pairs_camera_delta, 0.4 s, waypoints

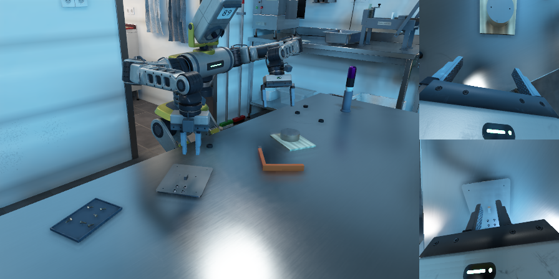R -56 33 1018, 0 92 40, 99 5 -11, 30. L 291 -150 1403, 6 100 0, -99 6 -13, 110. Base. Camera 521, 0 -92 -40

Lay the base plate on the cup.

R: position x=-16 y=+50 z=-22 rotation rx=-0.2 ry=+5.0 rz=+2.3 | L: position x=+0 y=+0 z=+0 | base forward=+0 left=+0 turn_left=+0.0
